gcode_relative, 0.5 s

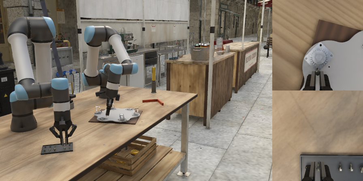R 507 -538 55, 6 -6 -100, -72 -69 0, 8. L 442 -95 68, -18 -12 -98, -57 82 0, 6. Camera 1423 -1412 576, -49 84 -23, 86 50 -2

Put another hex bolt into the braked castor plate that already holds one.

T1 G91 G1 X-2.0 Y-0.3 Z-14.0 A0.0 B0.0 C0.0 S9.0
T2 G91 G1 X0.3 Y0.9 Z-9.8 A0.0 B0.0 C0.0 S0.1
